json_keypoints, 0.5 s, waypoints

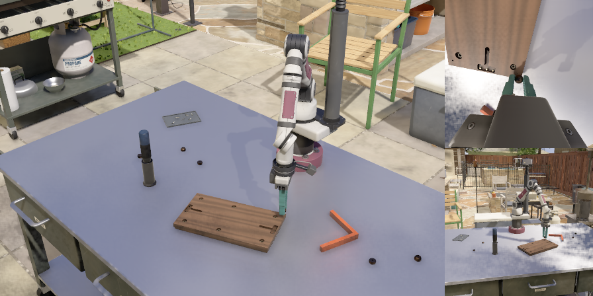R 316 194 52, 0 1 -100, -87 -50 0, 18. Camera 1370 1070 1114, -58 -63 -52, -72 69 -3
{"arm": {"points": [316.3, 193.1, 172.0, 333.0, 203.3, 52.1, 299.7, 184.2, 51.9]}}

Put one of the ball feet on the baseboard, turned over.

{"arm": {"points": [318.6, 191.6, 164.0, 327.2, 196.3, 44.0, 309.7, 186.2, 44.1]}}
